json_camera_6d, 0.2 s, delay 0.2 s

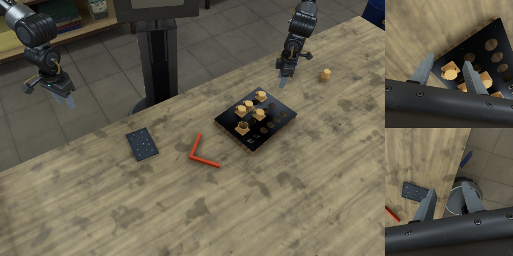R -446 -89 1027, -2 60 80, -87 -40 28, 47. L 400 -213 1312, -1 60 80, -12 79 -60, 54. Base. Camera 1047, 3 -60 -80
{"right": {"position": [-0.446, -0.089, 1.027], "rotation": [-0.487, 0.692, -0.533, -0.873, -0.402, 0.276], "gripper": 0.047}, "left": {"position": [0.400, -0.213, 1.312], "rotation": [0.993, 0.104, -0.062, -0.120, 0.792, -0.599], "gripper": 0.054}, "base": [0.000, 0.000, 0.000]}

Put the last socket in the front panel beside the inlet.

{"right": {"position": [-0.446, -0.089, 1.026], "rotation": [-0.486, 0.691, -0.534, -0.873, -0.401, 0.276], "gripper": 0.047}, "left": {"position": [0.489, -0.249, 1.347], "rotation": [0.998, 0.061, -0.024, -0.063, 0.795, -0.603], "gripper": 0.054}, "base": [0.000, 0.000, 0.000]}
